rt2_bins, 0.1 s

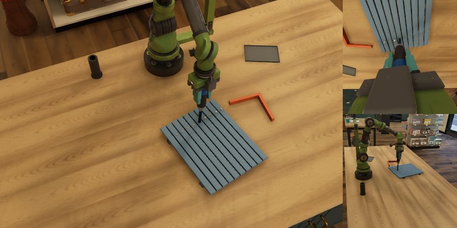R 355 1 179, 1 0 -100, 18 -98 0, 32. Camera 1026 -385 1171, -53 22 -82, 38 92 -1

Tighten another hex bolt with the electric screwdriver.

0 128 128 127 128 128 128 255
